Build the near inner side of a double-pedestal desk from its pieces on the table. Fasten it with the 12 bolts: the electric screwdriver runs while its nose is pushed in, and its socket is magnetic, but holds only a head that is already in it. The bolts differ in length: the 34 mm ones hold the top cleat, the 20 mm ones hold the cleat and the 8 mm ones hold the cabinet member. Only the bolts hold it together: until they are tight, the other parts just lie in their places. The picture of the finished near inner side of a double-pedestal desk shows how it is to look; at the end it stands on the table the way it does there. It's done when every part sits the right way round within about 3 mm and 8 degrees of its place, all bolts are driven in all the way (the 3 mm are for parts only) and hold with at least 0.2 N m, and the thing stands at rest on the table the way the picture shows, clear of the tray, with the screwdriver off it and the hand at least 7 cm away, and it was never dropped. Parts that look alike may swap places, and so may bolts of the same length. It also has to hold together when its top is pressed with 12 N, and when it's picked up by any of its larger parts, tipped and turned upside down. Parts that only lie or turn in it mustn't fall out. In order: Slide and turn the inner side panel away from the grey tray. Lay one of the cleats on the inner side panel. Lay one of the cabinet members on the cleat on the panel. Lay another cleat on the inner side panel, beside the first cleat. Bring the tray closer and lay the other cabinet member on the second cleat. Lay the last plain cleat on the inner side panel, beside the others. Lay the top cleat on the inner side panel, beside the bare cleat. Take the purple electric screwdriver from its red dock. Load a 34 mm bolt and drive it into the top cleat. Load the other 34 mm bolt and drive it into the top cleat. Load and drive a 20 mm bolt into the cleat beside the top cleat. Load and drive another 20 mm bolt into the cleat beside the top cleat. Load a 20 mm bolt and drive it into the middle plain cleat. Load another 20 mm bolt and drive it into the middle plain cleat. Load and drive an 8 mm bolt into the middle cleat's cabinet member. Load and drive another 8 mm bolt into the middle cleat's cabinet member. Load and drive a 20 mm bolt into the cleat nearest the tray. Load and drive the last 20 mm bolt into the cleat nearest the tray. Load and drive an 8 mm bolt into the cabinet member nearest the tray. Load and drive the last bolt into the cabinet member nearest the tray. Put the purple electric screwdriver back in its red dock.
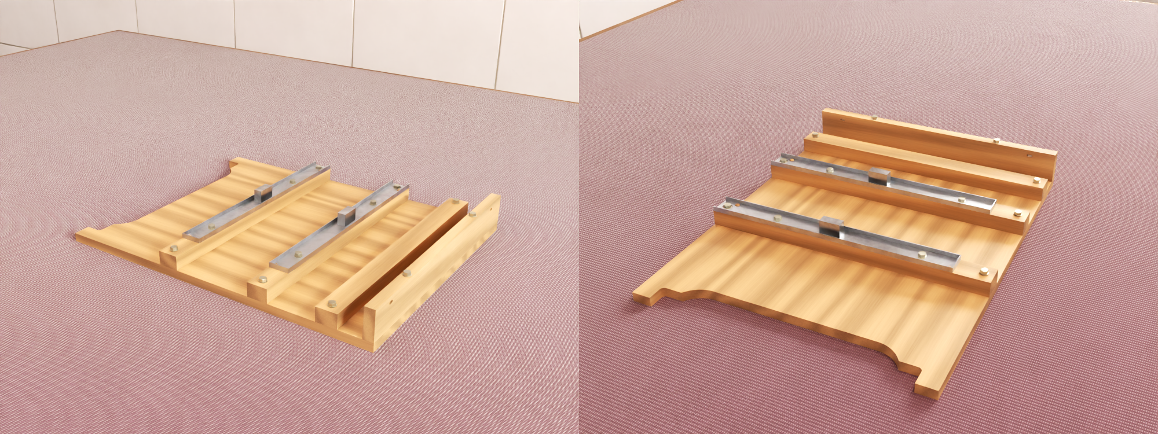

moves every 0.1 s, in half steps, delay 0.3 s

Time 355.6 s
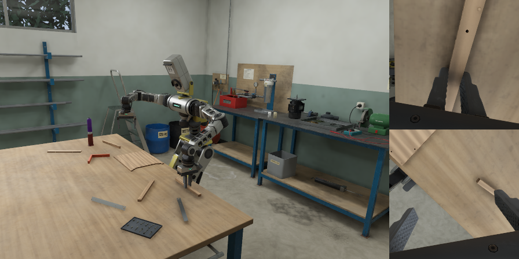C515 R372638772500600500401500487110e380582844 L493676609500600500417500445018e540591655

L472470533500544498500
L465482539500556500500
L459492546502566500500
L458498552502572500500
L457500556500574500500
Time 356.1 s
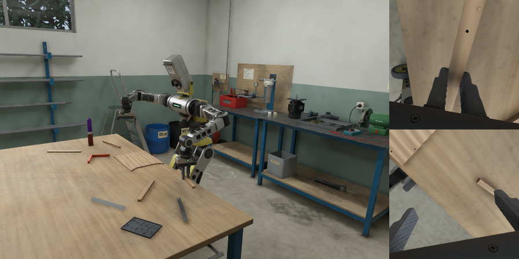C515 R372638772500600501401500487110e380582844 L488666614501600500405501469018e542590656

L457500556500574500500
L455500555502574500500
L453500555502574500500
L451500553500574500500e472494490
L451500553500572502500
